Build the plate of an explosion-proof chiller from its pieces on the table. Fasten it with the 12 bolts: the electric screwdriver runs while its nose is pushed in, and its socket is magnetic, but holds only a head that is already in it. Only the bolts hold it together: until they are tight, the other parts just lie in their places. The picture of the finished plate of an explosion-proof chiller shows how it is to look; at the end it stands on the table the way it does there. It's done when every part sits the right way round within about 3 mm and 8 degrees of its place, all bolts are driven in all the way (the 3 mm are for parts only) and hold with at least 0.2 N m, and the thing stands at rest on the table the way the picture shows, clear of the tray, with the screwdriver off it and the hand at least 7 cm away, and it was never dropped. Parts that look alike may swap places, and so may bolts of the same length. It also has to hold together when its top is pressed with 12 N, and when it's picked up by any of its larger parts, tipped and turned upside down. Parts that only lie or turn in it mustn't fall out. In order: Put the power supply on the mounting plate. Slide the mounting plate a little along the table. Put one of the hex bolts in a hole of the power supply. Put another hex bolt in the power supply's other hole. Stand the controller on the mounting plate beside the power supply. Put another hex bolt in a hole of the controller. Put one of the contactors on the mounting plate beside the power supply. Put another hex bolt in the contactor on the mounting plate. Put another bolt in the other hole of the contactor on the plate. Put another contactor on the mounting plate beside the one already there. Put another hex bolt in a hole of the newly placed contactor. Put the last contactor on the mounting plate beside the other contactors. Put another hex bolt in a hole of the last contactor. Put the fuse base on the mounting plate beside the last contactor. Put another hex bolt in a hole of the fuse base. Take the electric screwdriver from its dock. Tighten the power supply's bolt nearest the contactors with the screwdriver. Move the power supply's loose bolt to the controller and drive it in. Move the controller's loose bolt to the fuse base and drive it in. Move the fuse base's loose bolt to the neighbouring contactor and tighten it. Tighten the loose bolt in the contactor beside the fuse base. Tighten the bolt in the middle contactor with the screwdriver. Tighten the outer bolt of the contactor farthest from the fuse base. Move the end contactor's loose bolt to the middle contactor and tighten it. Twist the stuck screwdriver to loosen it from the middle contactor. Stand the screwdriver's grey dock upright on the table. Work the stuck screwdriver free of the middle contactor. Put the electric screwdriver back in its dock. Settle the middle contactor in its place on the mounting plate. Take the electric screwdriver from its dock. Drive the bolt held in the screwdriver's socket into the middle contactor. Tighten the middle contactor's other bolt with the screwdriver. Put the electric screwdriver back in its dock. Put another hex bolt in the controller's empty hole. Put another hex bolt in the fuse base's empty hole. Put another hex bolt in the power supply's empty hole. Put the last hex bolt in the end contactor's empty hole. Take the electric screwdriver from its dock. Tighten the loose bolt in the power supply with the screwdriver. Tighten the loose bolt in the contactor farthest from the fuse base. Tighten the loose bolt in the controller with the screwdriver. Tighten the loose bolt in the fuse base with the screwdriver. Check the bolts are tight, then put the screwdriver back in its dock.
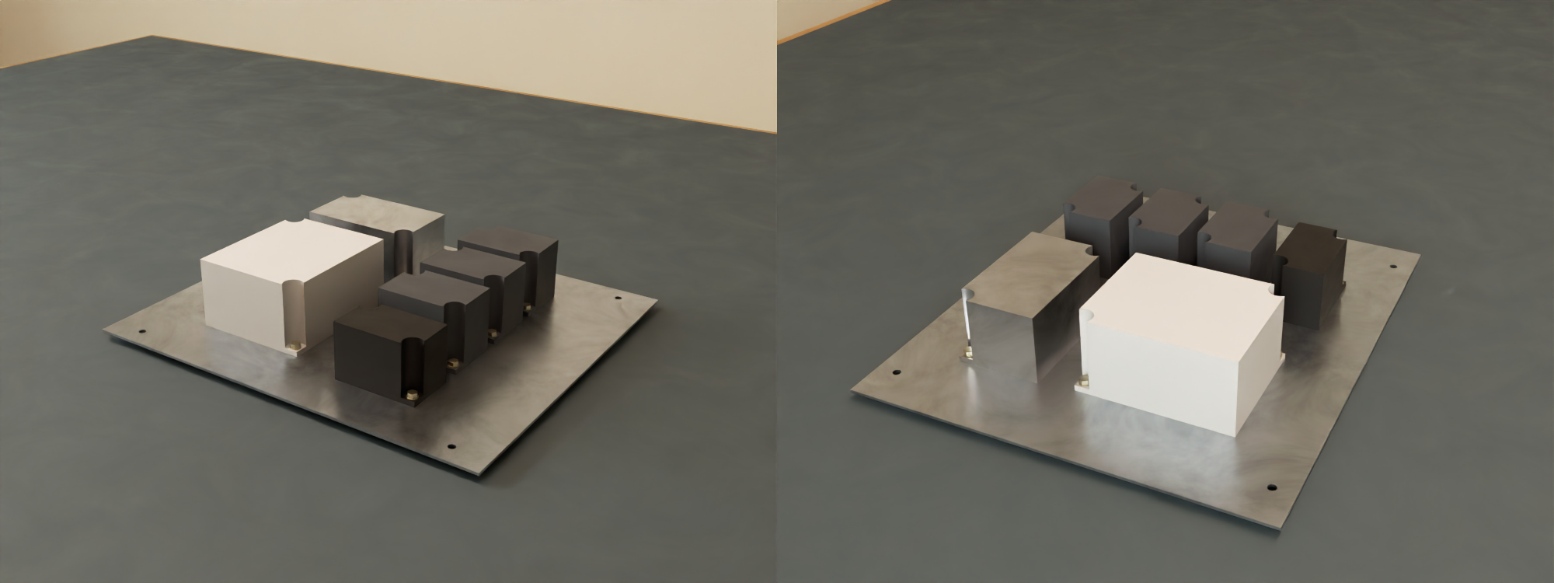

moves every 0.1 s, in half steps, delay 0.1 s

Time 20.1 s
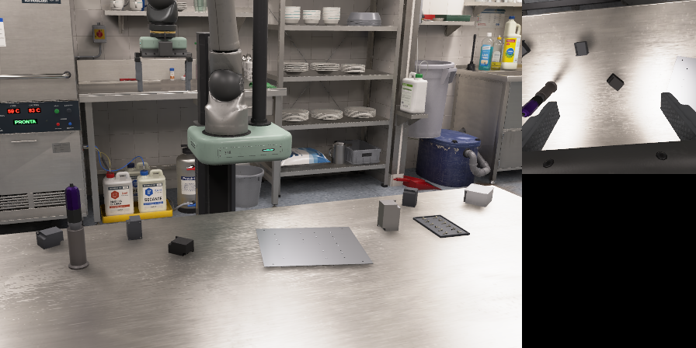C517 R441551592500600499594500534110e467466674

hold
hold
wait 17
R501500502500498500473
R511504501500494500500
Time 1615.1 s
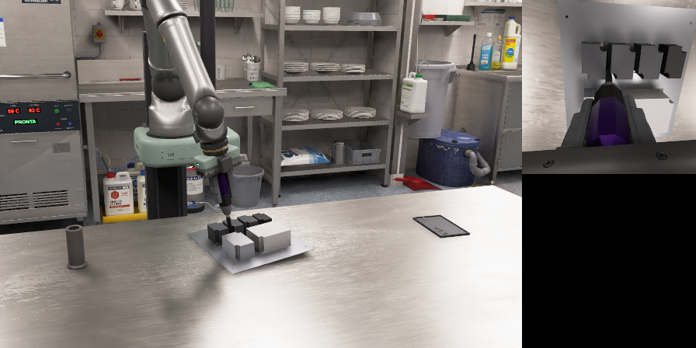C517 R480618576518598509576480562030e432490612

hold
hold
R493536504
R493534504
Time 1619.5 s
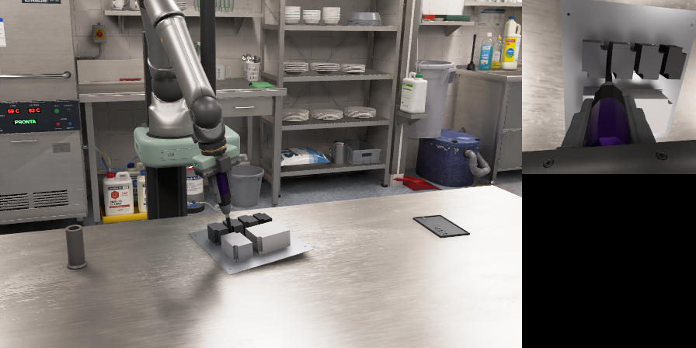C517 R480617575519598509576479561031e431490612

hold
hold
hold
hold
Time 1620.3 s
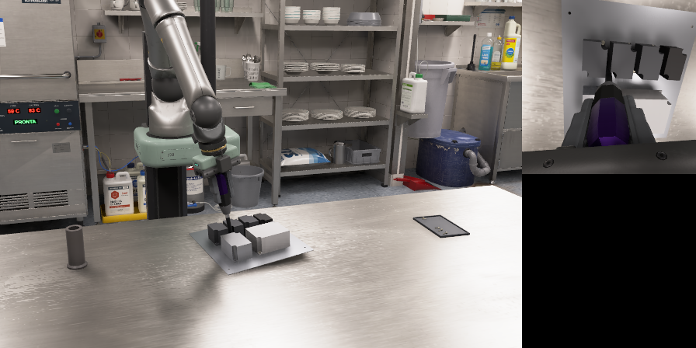C517 R480617575520598508576480562030e431490612

hold
hold
hold
hold
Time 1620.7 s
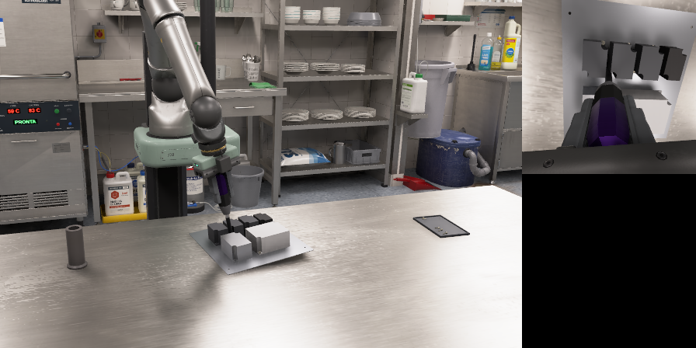C517 R480617575520598509576479561030e430490612

R496508501
R496506501
hold
hold
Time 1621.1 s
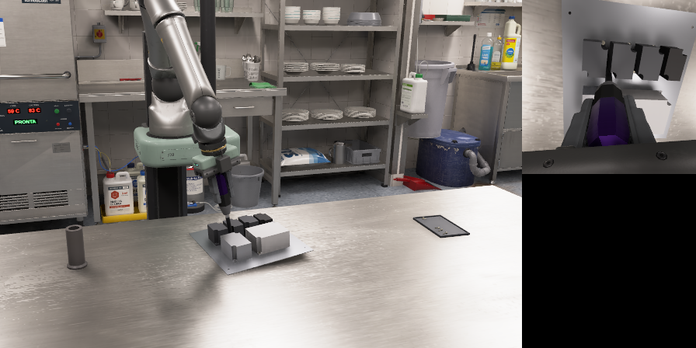C517 R480617575519598508576480561031e431490612

hold
hold
hold
hold
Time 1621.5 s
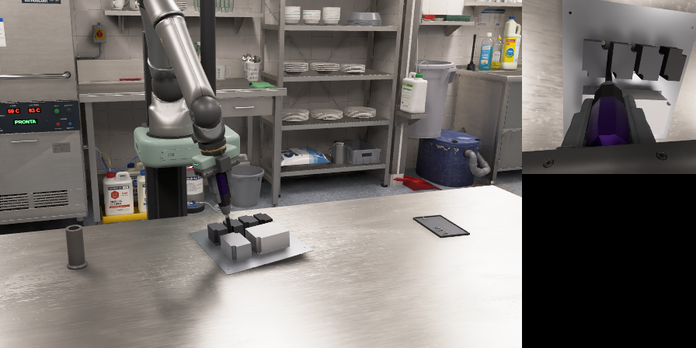C517 R480617575520598508576479561031e430490612

hold
hold
hold
hold
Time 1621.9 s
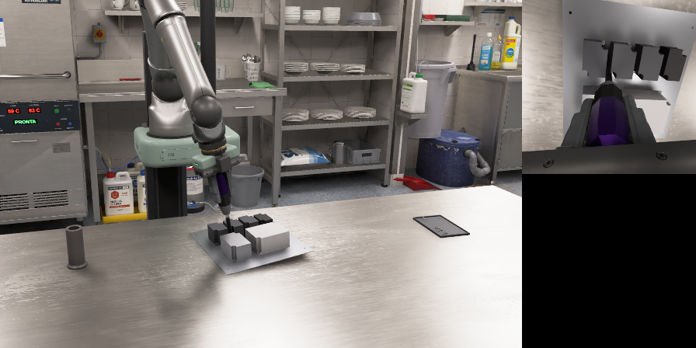C517 R480617575520598509576479562030e430490612

hold
hold
hold
hold
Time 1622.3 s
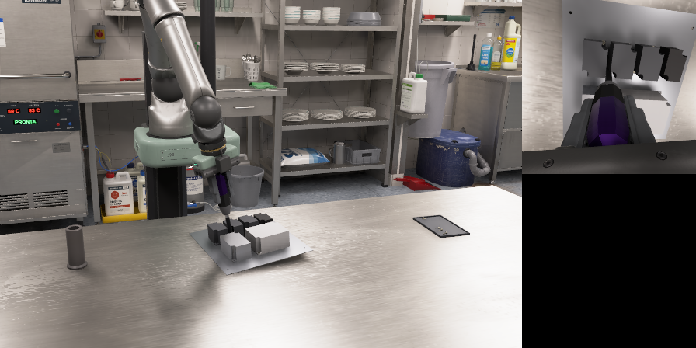C517 R480617575520598508576479561031e430490612

hold
hold
hold
hold
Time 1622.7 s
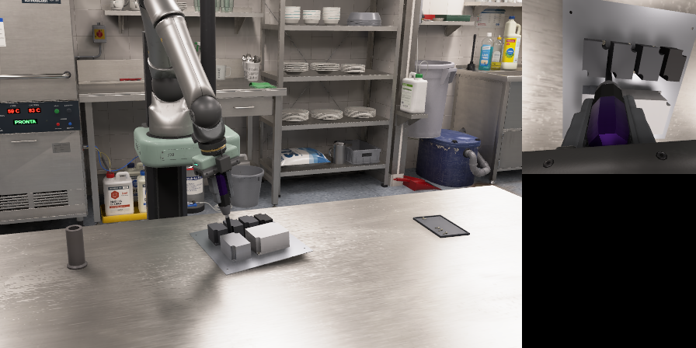C517 R480617575520598508576479561031e430490612

hold
hold
hold
hold
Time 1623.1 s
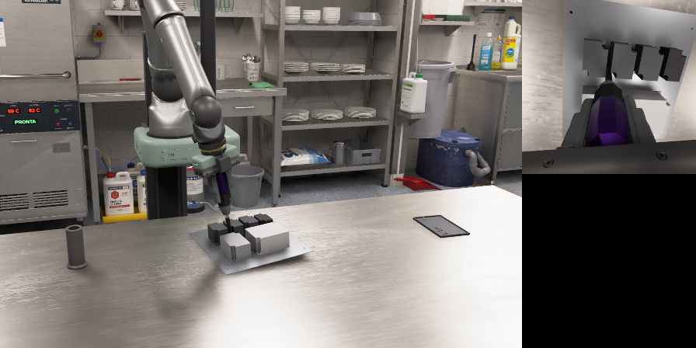C517 R480617575520598508576479561030e430490612

hold
hold
hold
hold
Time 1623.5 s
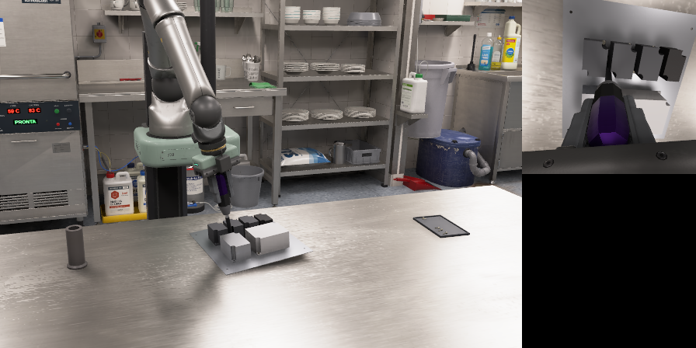C517 R480617575520598509576479561031e430490612

hold
hold
hold
hold
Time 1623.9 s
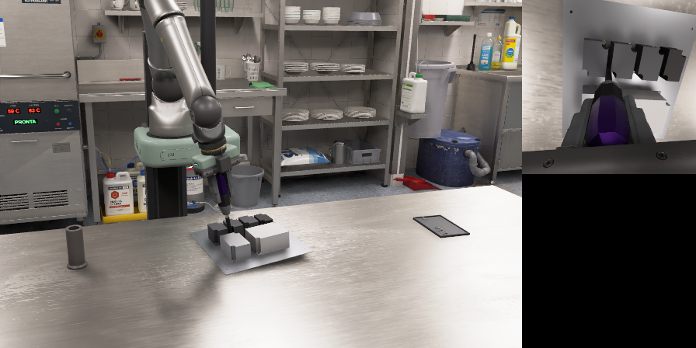C517 R480617575520598508576479561030e430490612

hold
hold
hold
hold
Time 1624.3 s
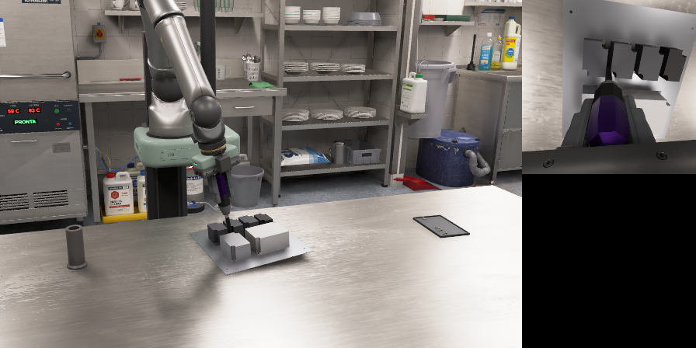C517 R480617575520598508576480561031e431490612

hold
hold
hold
hold
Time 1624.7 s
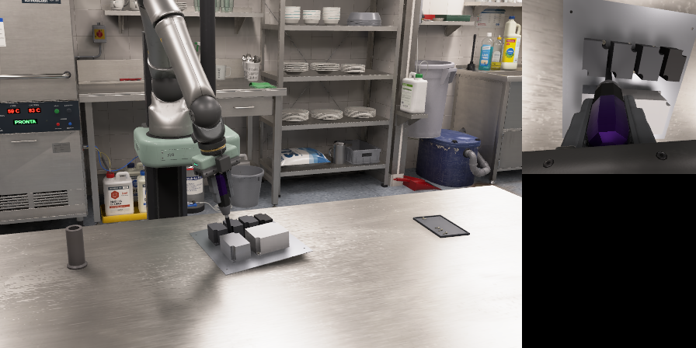C517 R480617575520598508576480562031e430490612

hold
hold
hold
hold
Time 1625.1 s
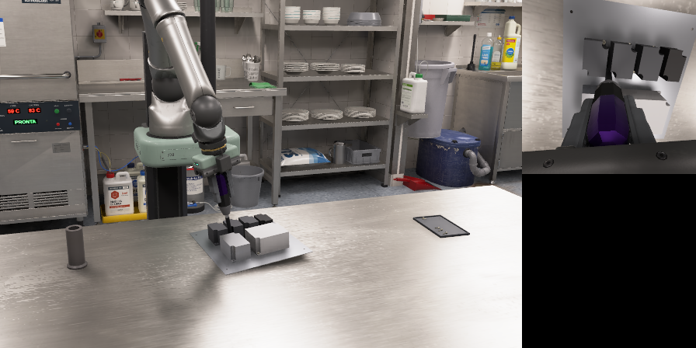C517 R480617575519598508576480562031e431490612

hold
hold
hold
hold
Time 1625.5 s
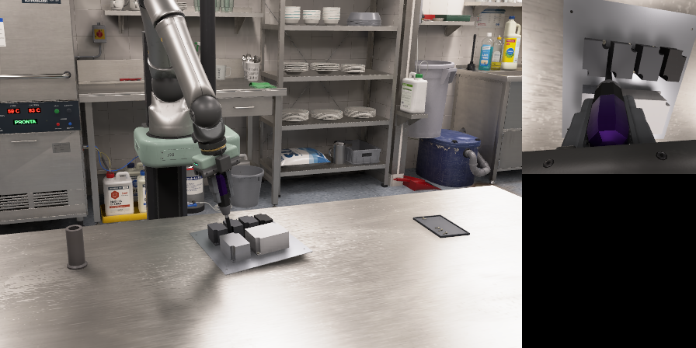C517 R480617575519598508576480561031e431490612

hold
R497510503
hold
hold
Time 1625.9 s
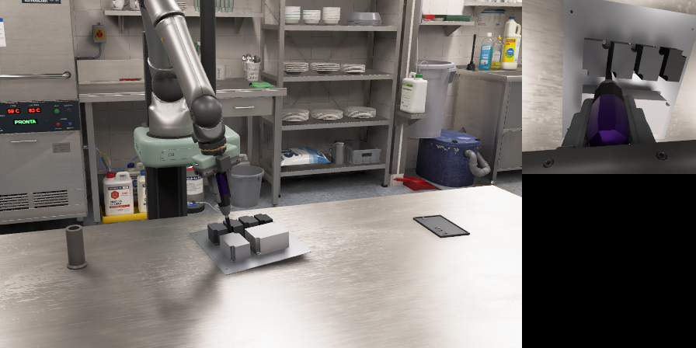C517 R480617575519598508576480561031e431490612

hold
hold
hold
hold
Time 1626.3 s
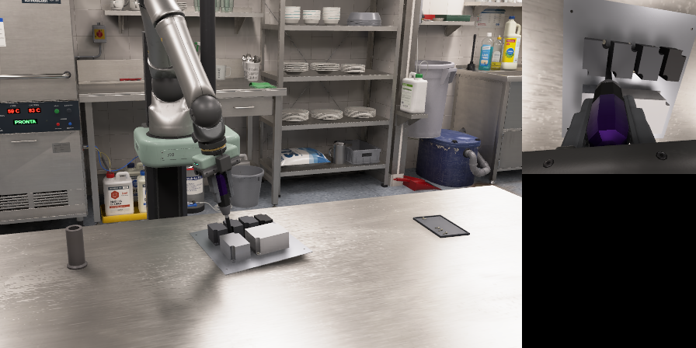C517 R480617575519598508576480561031e431490612

hold
hold
hold
hold
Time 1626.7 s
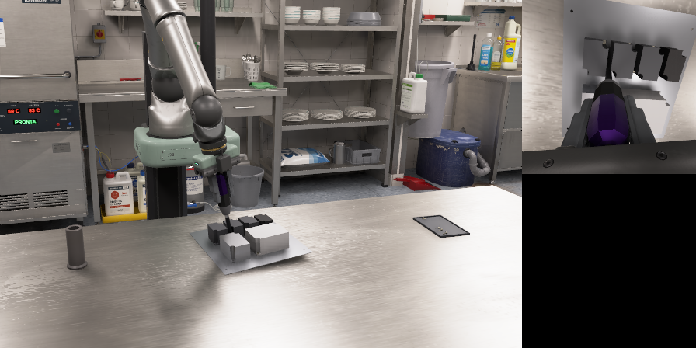C517 R480617575519598508576480562031e431490612

hold
hold
hold
R495510504
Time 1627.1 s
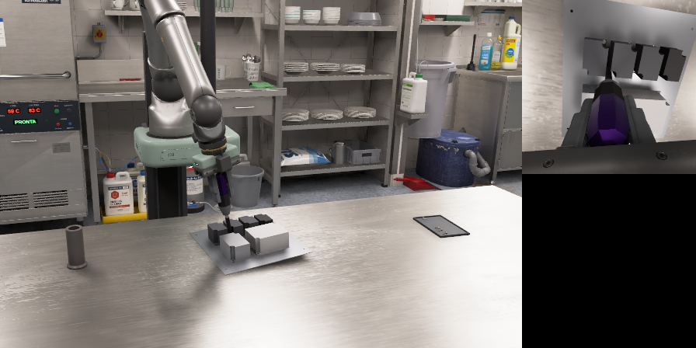C517 R480617575519598508576480562031e431490612

hold
hold
hold
hold
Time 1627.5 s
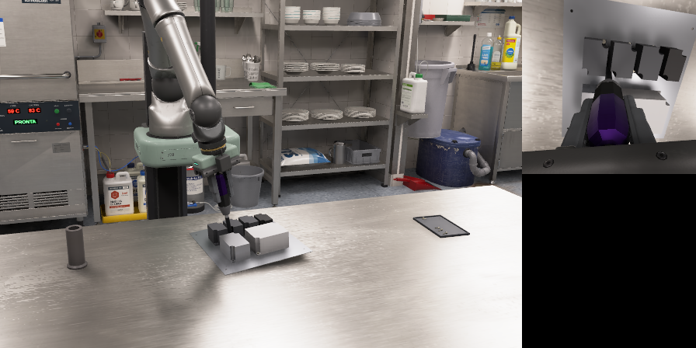C517 R480617574520598508576480561031e430490612

hold
hold
hold
hold
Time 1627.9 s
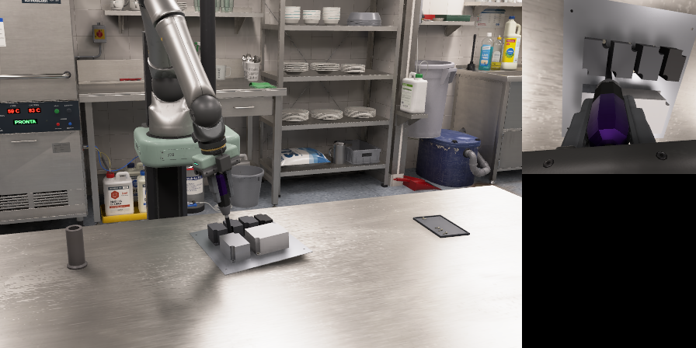C517 R480617575519598507576480562031e431490612

hold
hold
R498510504
R500510506504500499500
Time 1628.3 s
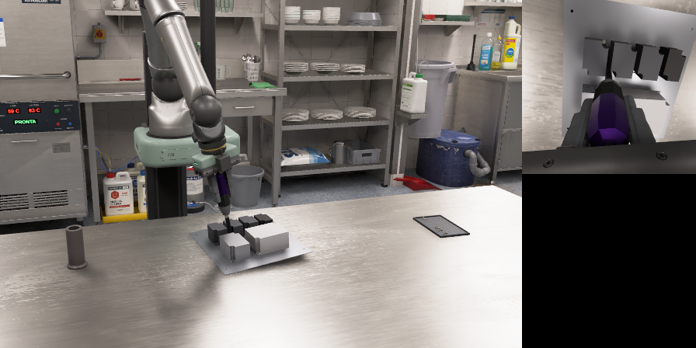C517 R480617575520598508576480561031e430490612

R501510507
R498508507503500497500
R498508507
R500508506506500498500
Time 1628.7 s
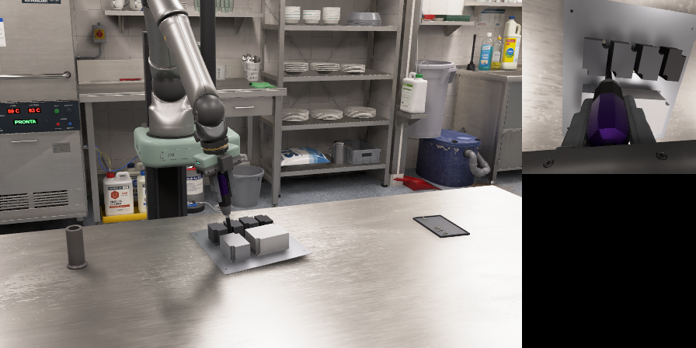C517 R481617575518598506577482562031e433489613

R500508506504500499500
R500506506504500499500
R498506504504500499500
R500506506
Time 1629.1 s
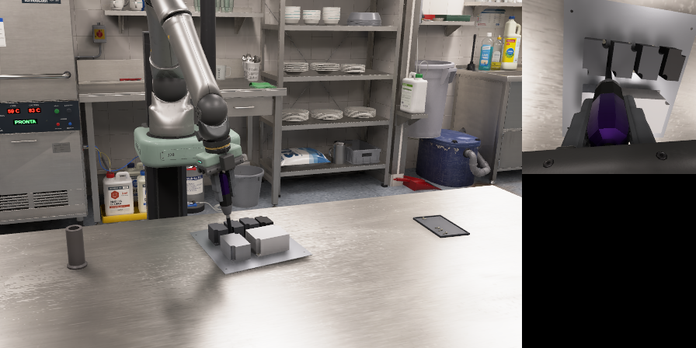C517 R481617575516599506577484562031e435489614

hold
R497508505
R495506504
hold
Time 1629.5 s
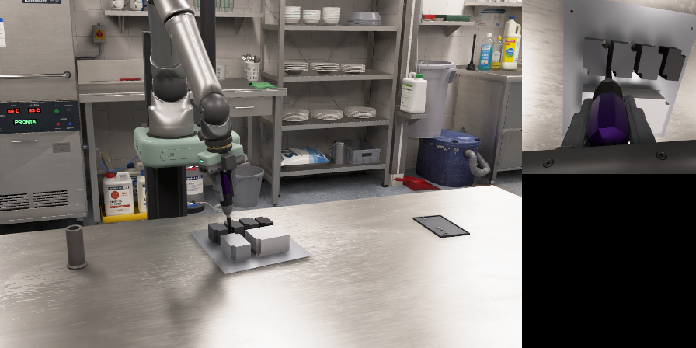C517 R482617576514599505577485562031e436488614

hold
hold
hold
hold
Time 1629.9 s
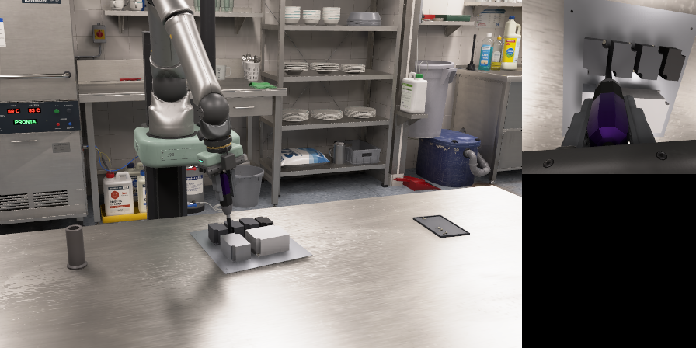C517 R481617576515599506577485562031e435488614

R495506504505500496500
hold
hold
hold
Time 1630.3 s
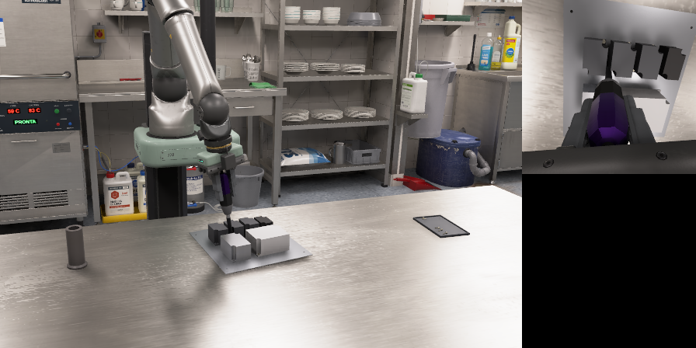C517 R481617576515599506577485562031e435488614

hold
hold
R497506503
hold
